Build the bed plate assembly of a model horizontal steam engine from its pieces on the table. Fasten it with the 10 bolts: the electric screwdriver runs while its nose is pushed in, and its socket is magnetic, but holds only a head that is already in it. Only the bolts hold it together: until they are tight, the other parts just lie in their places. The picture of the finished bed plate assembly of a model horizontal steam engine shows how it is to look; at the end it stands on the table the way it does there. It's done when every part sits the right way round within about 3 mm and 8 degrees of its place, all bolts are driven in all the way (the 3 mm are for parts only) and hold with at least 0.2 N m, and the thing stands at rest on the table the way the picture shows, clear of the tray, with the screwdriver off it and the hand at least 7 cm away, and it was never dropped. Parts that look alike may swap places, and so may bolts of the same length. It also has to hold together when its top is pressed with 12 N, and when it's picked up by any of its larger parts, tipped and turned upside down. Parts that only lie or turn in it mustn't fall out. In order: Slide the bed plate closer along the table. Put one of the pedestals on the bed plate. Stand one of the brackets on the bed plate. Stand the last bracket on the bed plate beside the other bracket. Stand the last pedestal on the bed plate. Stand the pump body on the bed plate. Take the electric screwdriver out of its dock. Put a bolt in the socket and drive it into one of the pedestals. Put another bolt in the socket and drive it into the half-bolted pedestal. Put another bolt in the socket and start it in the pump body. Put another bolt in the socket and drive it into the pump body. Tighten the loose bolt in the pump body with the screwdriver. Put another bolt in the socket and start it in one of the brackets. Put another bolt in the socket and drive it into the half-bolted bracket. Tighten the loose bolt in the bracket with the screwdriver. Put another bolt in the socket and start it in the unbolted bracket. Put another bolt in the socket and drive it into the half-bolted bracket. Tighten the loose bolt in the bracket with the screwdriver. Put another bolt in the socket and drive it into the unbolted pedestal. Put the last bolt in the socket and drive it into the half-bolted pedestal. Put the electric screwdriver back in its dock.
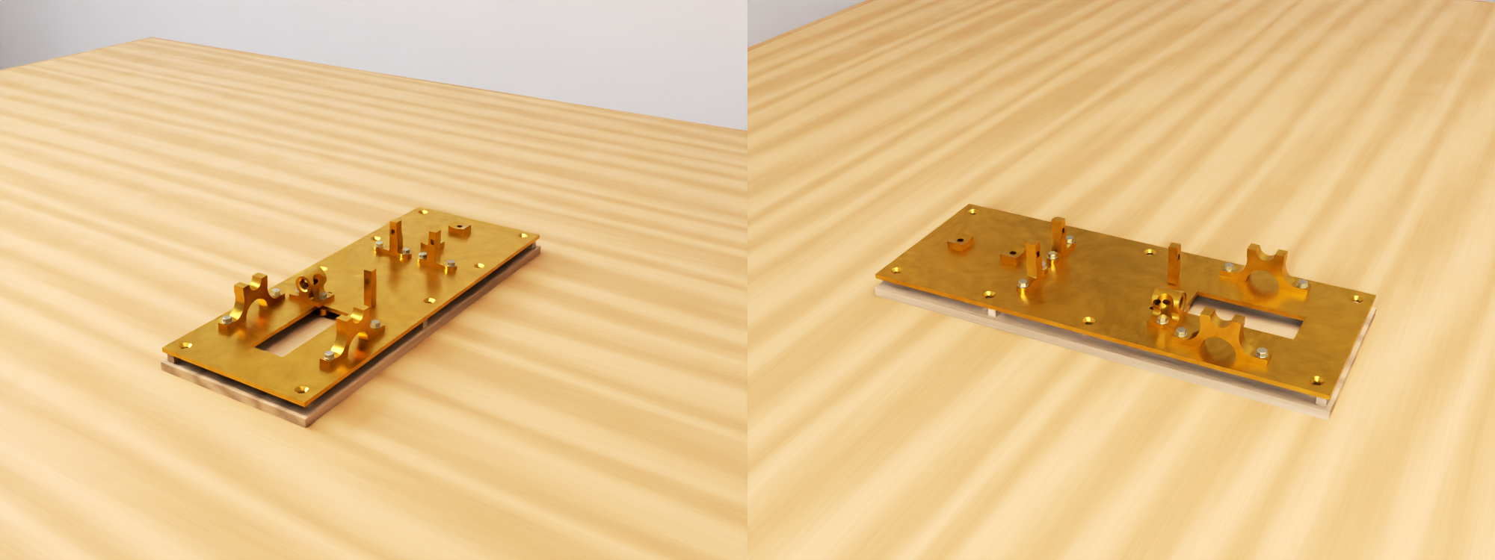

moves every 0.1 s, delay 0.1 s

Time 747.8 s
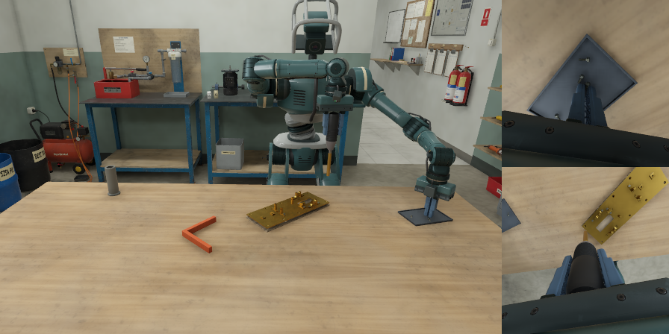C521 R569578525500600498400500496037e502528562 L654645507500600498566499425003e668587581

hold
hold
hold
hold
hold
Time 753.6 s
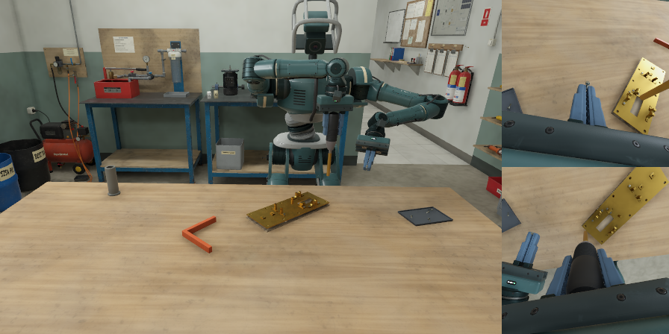C521 R569578525500600498400500496037e502528562 L598607519454556431416498554002e688566593

L480507505493529507500e500483496
L479507505494528508500
L481506504495525508500
L485505502495522507500
L487506503496523507500e472476470
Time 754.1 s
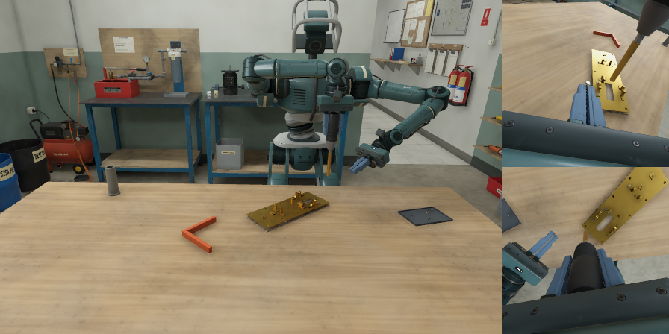C521 R569578525500600498400500496037e502527562 L587611522421541455450498587002e685555587

L483511505498526508500
L479515506498528509500
L478517506499528510500
L480518505500526509500
L480514504500521508500
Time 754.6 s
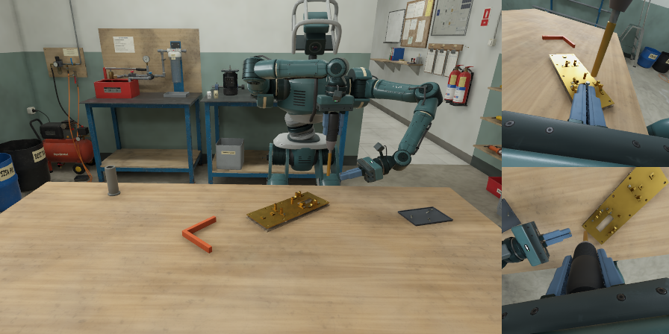C521 R569578525500600498400500496037e502528562 L577619524403524503502499600002e661556567

L480508503499515506500
L482503503499507503500
L486500503500502501500
L493499501
L498499500
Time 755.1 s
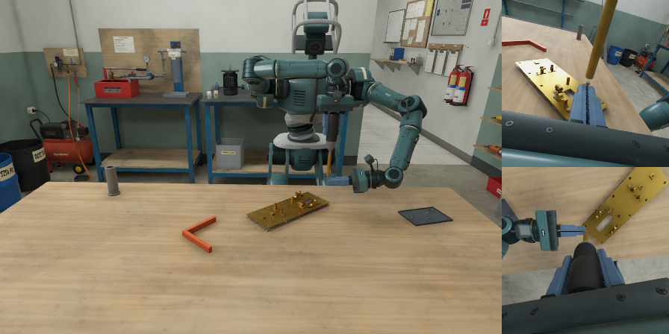C521 R569578525500600498400500496037e502528562 L568622526404517521521500598002e651563563

hold
hold
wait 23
L500497500
L500494500
L500493500
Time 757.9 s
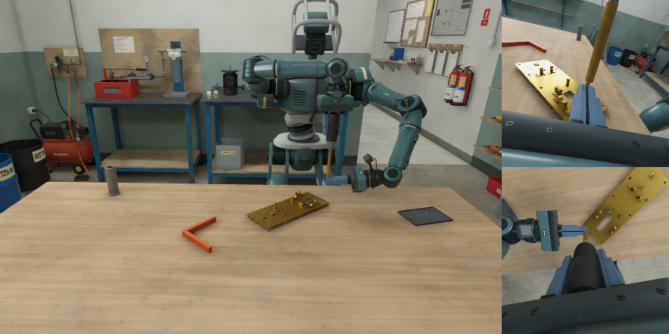C521 R569578525500600498400500496037e502528562 L567621526404517521521500598002e650562563

L501494500
R500499500 L501494500
L501493500
L500493500500500503500
L500493500501500505500
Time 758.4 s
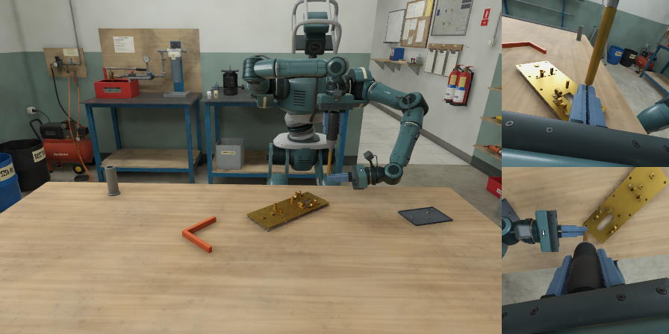C521 R569576525501600498400501496037e502528562 L568618526404517521521500598002e652560563

L499494500501500507500
L499495499502500509500
L498497500502500510500
L498498500502500510500
L499498501501500507500
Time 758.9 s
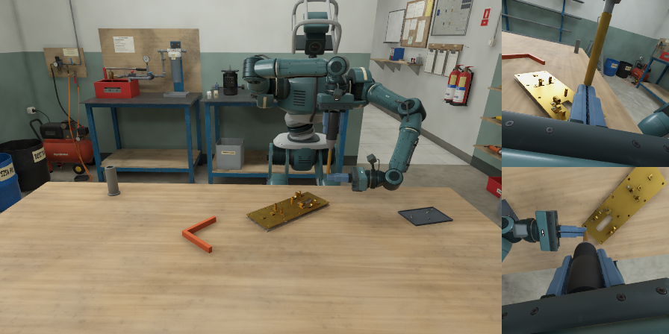C521 R569576525500600498400500496037e502527562 L567617526402504521521500598002e651565563

hold
L500498500500500499500
L501499500499500495500
L501500500499500494500
L500501500499500496500
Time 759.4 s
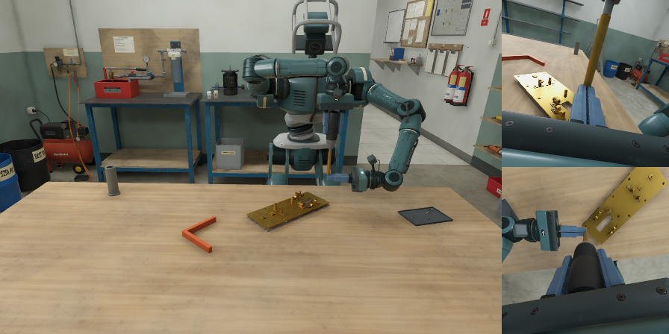C521 R569576525500600498400500496037e502528562 L567617526403506521521500598001e651565563

L500503500
L500503501500500499500
hold
hold
hold
hold
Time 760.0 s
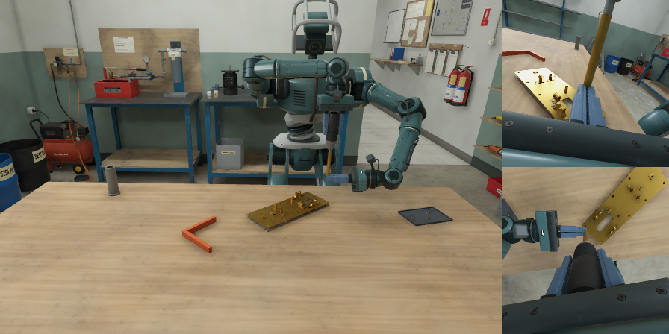C521 R569577525500600498400500496037e502528562 L567618526403509521521500598001e651565563

hold
hold
hold
hold
L500500500
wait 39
L500501500500500500514
L500501500500500500511
hold
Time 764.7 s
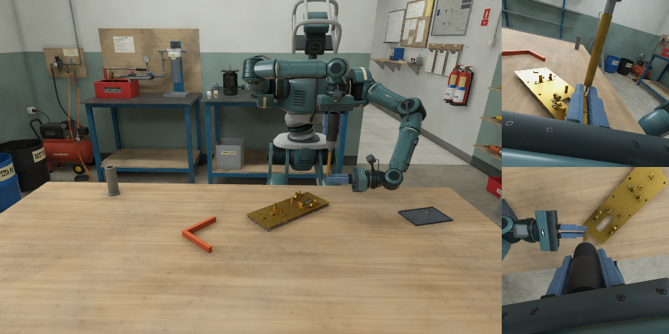C521 R569577525500600498400500496037e502528562 L567619526403509521521500598012e651565563

hold
R499497500 L500500500500499500509
R497490499 L499500500499497497500
R491484497 L497501498499494493522
R477488490 L490503493499490489500
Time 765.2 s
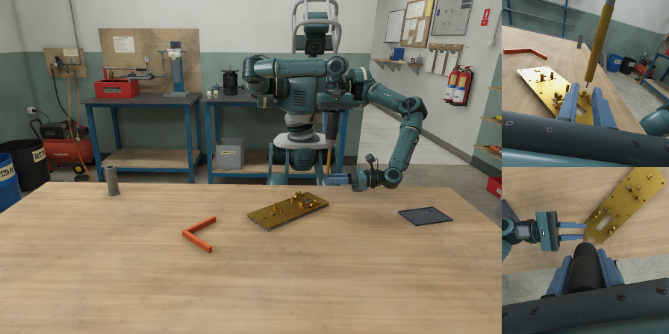C521 R567574524500600498400500496037e501527562 L567619525402514516516500599030e653562564

R464494483 L480506488499488486526
R455497480 L469510479499487486500
R453498479 L461515473499488487500
R454500478e477502505 L460516471500490489500
R455502477 L463516472501492491500
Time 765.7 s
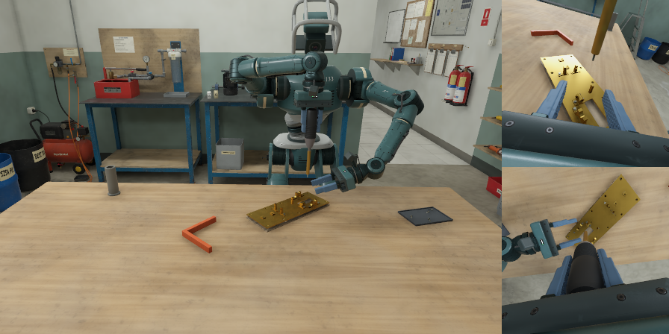C521 R544573513500600498400500496037e488528565 L550625514407537495495500600056e641558560

R456502479 L467513476501494493500
R459504482 L471510480500495495500
R471509488 L478507486500496497500
R484516494 L486505491500498498500
R494519498 L493502496
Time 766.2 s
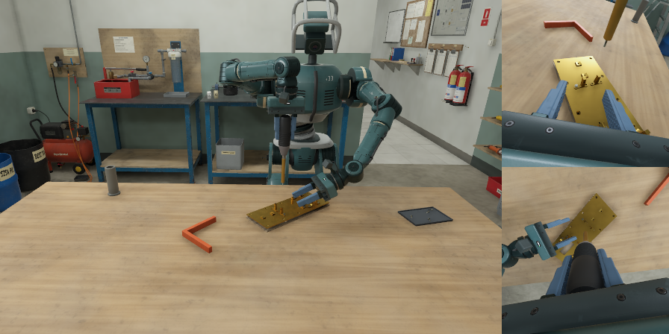C521 R526577505500600498400500496037e481531566 L537630505411545489487499599056e625561558

R499519500 L498500499
R501519501
R501518500
R499518500
R499518500
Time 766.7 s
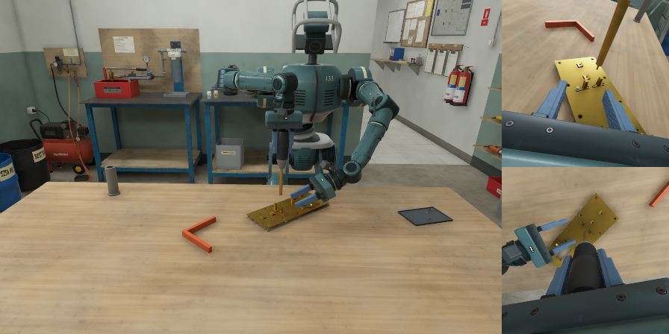C521 R525589505500600498400500496037e478538566 L536630504411545489487500599056e622562558

R500518500
R501517500
R501515500
R500512500e500502500
R500505500
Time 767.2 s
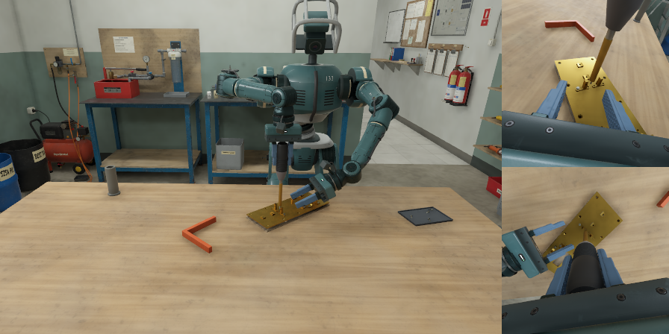C521 R525599505500600498400500496037e478541565 L536631504411545489487500599056e622562558

hold
R500498500
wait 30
R500500499
hold
R500501499
